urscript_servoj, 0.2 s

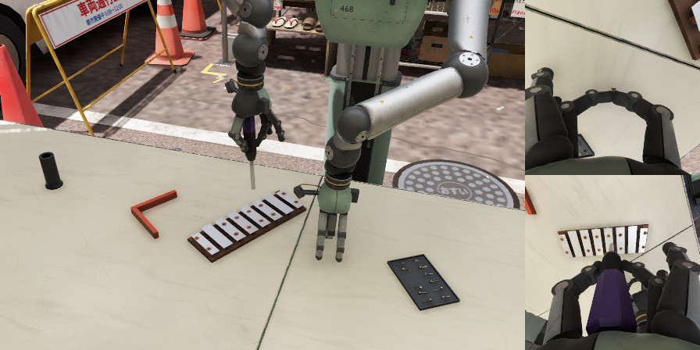R joints 115 34 -126 106 -64 14 11, 523 -205 217, 0 0 -100, -84 54 0, 21, tips 0 -21 144, 23 77 145, 0 18 145, -23 78 145. L joints 68 7 -87 60 -76 -17 152, 569 5 29, 1 -6 -100, -98 -21 0, 0, tips 0 7 129, 23 -86 141, 0 -5 130, -23 -85 141. Torso joints 770. Base. Camera 1496 111 808, -80 -24 -56, -29 96 1
servoj([2.0099, 0.5993, -2.1918, 1.8459, -1.1253, 0.2488, 0.1863]) # right
rq_move(212) # right
set_thumb([0.000, -0.021, 0.144]) # right
set_index([0.023, 0.077, 0.145]) # right
set_middle([0.000, 0.018, 0.145]) # right
set_ring([-0.023, 0.078, 0.145]) # right
servoj([1.1928, 0.1150, -1.5176, 1.0420, -1.3207, -0.2996, 2.6511]) # left
rq_move(255) # left
set_thumb([0.000, 0.007, 0.129]) # left
set_index([0.023, -0.086, 0.141]) # left
set_middle([0.000, -0.005, 0.130]) # left
set_ring([-0.023, -0.085, 0.141]) # left
set_torso([0.770])
set_base([0.000, 0.000, 0.0000])

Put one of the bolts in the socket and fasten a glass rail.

servoj([2.0083, 0.5749, -2.1840, 1.8363, -1.1316, 0.2528, 0.1923]) # right
rq_move(242) # right
set_thumb([0.000, 0.003, 0.133]) # right
set_middle([0.000, -0.017, 0.126]) # right
servoj([1.1905, 0.1519, -1.4968, 1.0944, -1.3099, -0.2985, 2.6544]) # left
set_thumb([0.000, 0.005, 0.127]) # left
set_middle([0.000, 0.000, 0.127]) # left
